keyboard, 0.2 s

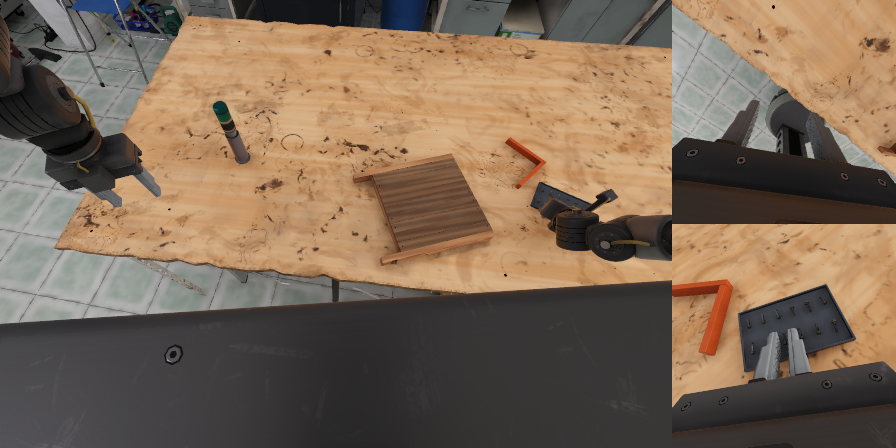R 619 695 388, 48 62 62, 79 0 -61, 11. L -373 458 284, 0 100 0, 95 0 33, 60. Base. Camera 726, 0 90 44, 100 0 0

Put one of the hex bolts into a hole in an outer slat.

R> d2 f3 w2 q1
